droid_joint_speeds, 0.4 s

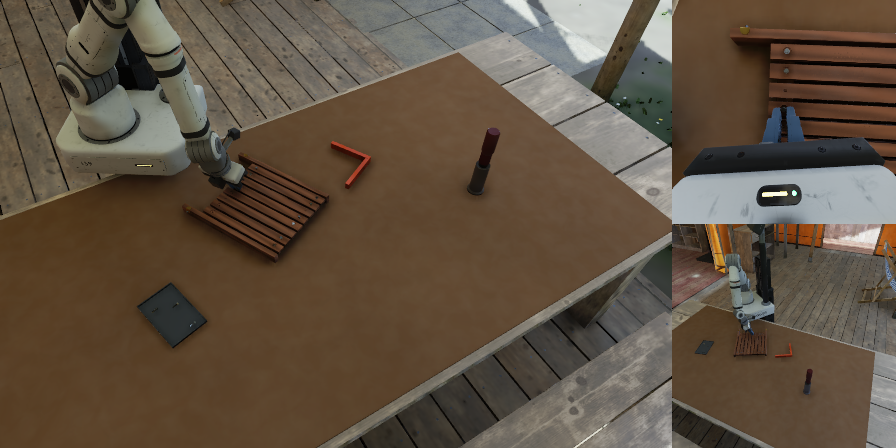R joints -59 36 133 58 25 -155, 177 352 802, -33 14 -93, 39 92 0, 8. Torso joints 495. Base. Camera 1133 662 1849, -62 -2 -78, -4 100 1

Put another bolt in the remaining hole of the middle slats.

[0.00, 0.00, 0.00, 0.00, 0.00, 0.00, 0.81, 0.000, 0.000, 0.000, 0.000]
